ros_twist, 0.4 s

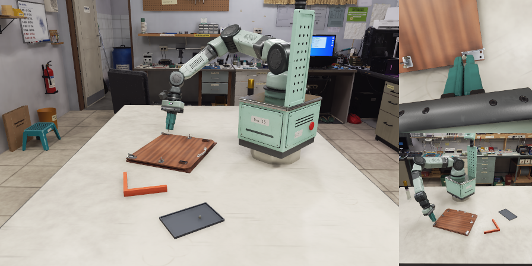R 455 173 48, -16 34 -92, 90 43 0, 6. Camera -596 1012 487, 67 -66 -33, -70 -72 1

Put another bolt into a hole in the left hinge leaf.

twist: {linear: {x: -0.001, y: 0.003, z: -0.030}, angular: {x: 0.00, y: 0.00, z: 0.00}}
gripper: {position: 0.005}
